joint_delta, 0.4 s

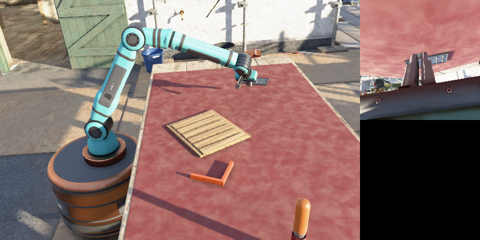R joints 7 25 87 44 62 -92, 938 38 62, 27 58 -77, -91 42 -1, 6. Base. Camera 610 -1668 832, -4 87 -49, 100 0 -8

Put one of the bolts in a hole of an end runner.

R565464532407536498494 B500500500
